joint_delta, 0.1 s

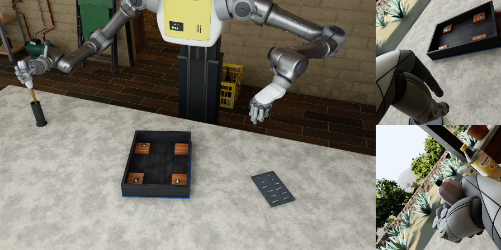R joints -12 46 5 108 18 -5 118, 590 -514 272, 76 65 0, 65 -76 1, 0, tips 23 64 115, 22 43 71, 6 41 70, -10 38 65. L joints -7 74 -1 132 74 -58 -2, 464 393 186, 0 0 -100, -76 65 0, 4, tips 16 -36 134, 17 -65 135, 7 -47 80, -11 -43 71. Torso joints 754. Base. Camera 1454 445 863, -77 -25 -59, -31 95 0

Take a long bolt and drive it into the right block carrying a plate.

R498526517532512462518500t501505497i500505493m499505495r499505494 L499500501500500500500499t500500500i500501500m500500500r500500500 B500500500
